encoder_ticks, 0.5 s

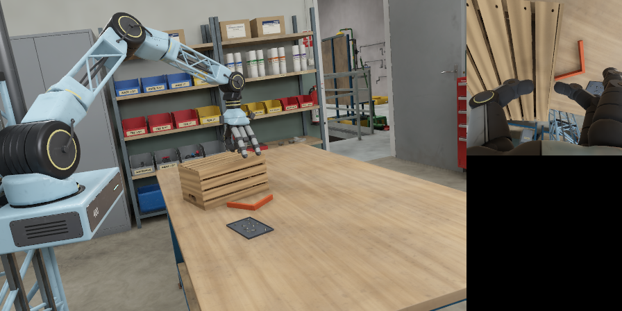R joints -70 53 -34 75 31 66 96, 552 619 955, -7 -4 -100, 44 -90 0, 35, tips 0 -31 158, 30 113 166, 0 28 160, -30 111 167. Torso joints 505. Base. Camera 447 -872 1250, 6 98 -20, 99 -9 -13
1251,2646,1663,2900,2397,2795,3142,35,0,-31,158,30,113,166,0,28,160,-30,111,167,505,0,0,2048

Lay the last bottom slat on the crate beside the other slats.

1375,2790,1706,2586,2405,3057,3186,35,0,-30,158,30,124,157,0,28,160,-30,124,157,505,0,0,2048
